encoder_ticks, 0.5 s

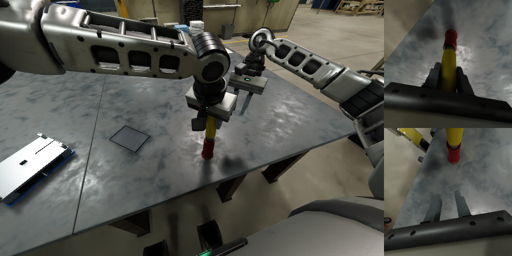R joints 69 58 -59 90 -80 106 -98, 426 -298 153, -23 27 -94, 76 65 0, 30. L joints 109 -8 -101 89 96 -65 47, 372 -173 178, 19 -24 -95, 77 63 0, 34. Torso joints 348. Base. Head -18 47. Camera 116 -25 461, 65 -21 -73, -31 -95 0
2835,2711,1374,3072,1132,3256,936,30,3283,1955,903,3055,3140,1311,2579,34,348,0,0,2048,1841,2581

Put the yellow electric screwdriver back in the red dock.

2833,2710,1373,3070,1131,3254,934,30,3280,1949,886,3054,3138,1328,2581,0,349,0,0,2048,1842,2581
